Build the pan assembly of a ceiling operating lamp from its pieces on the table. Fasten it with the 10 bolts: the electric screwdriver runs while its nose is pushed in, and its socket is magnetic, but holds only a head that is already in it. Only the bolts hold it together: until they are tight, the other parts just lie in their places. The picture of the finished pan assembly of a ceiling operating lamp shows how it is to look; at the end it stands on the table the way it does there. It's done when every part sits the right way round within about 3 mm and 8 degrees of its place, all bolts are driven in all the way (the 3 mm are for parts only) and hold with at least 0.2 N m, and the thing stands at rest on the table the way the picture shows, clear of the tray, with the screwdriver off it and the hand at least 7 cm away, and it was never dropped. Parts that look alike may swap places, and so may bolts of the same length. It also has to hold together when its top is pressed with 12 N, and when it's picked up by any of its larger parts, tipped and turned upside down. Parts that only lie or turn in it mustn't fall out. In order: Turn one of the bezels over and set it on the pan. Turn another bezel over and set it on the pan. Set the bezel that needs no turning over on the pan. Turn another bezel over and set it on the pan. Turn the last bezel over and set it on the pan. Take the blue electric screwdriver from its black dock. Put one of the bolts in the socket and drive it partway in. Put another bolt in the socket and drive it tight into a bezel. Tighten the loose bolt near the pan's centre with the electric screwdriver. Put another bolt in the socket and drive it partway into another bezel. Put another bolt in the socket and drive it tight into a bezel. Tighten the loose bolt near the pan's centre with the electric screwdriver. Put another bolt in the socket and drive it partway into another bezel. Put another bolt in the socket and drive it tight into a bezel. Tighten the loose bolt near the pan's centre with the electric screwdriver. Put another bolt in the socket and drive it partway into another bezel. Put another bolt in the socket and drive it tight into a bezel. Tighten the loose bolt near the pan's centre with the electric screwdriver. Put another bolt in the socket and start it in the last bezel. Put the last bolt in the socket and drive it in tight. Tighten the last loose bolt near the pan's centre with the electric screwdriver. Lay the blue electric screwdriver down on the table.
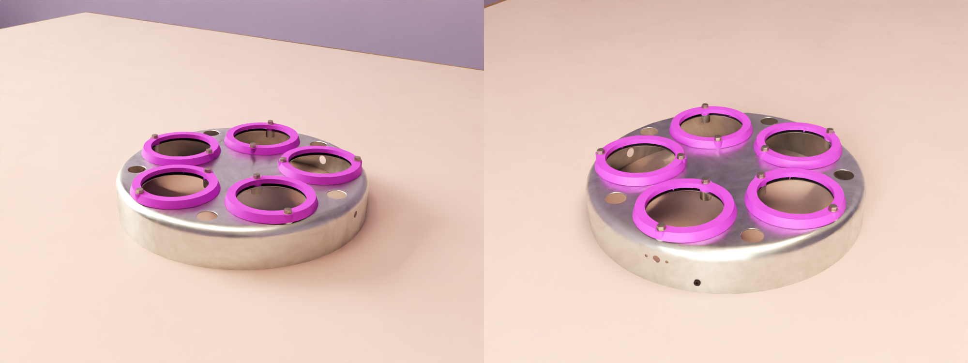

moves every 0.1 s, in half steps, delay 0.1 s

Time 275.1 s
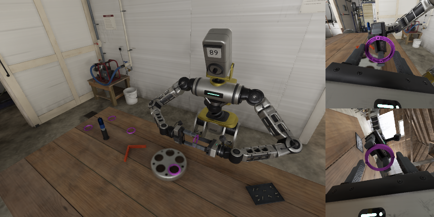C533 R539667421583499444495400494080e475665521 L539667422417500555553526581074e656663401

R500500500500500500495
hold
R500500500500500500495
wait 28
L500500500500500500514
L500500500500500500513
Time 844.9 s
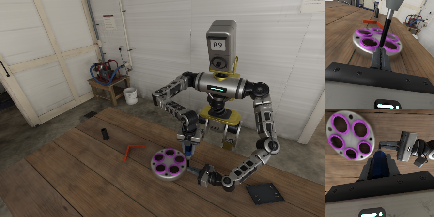C533 R525664397500600500594500467034e491615460 L525696398420516557558500582002e628662400

R500506500 L500498500
R500508500
R500512500
R498512501
R498510501
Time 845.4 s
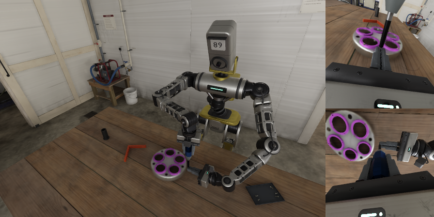C533 R525665397500600500594500467034e491616460 L525697398420517557558500582002e628661400

hold
R500508500
hold
R500502500
R500498500
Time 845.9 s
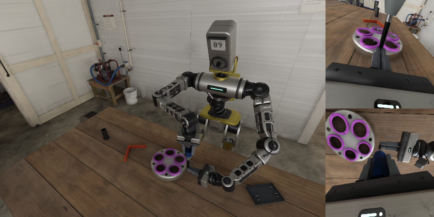C533 R525665397500600500595500467034e491616460 L525696398420517557558500581002e628661400

R500496500
R500498500
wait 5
R500500500
hold
hold
hold
